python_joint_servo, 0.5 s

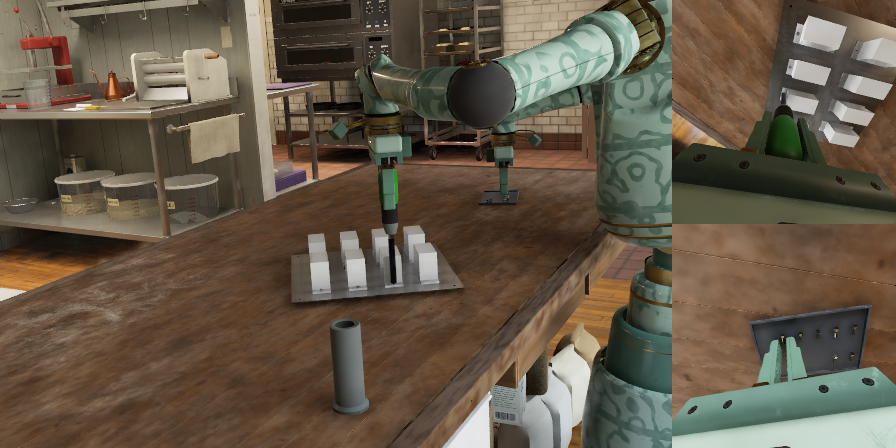R joints 55 56 -62 80 96 -93 28, 496 -408 19, 0 0 -100, -36 93 0, 9. L joints 68 70 -62 112 117 -113 -69, 434 368 170, 0 1 -100, 57 -82 0, 34. Torso joints 306. Base. Camera -203 1546 476, 52 -82 -25, -85 -52 -7
right.servo_j([0.967, 0.969, -1.084, 1.403, 1.683, -1.616, 0.488])
right.gripper.move(0.009)
left.servo_j([1.183, 1.221, -1.081, 1.949, 2.045, -1.979, -1.203])
left.gripper.move(0.034)
torso.move(0.306)
base.move(0.000, 0.000, 0.000)

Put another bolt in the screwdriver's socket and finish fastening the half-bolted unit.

right.servo_j([0.962, 0.956, -1.085, 1.385, 1.671, -1.605, 0.478])
right.gripper.move(0.010)
left.servo_j([1.173, 1.218, -1.084, 1.950, 2.029, -1.968, -1.205])
left.gripper.move(0.001)
